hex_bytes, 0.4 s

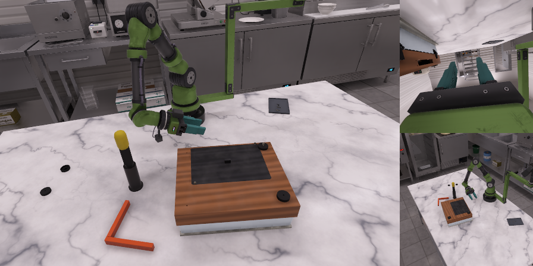R -27 486 720, 89 39 22, -25 2 97, 46. Camera 592, -3 58 81, 100 5 0

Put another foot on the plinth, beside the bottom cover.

A0B97449A53EA1769B825
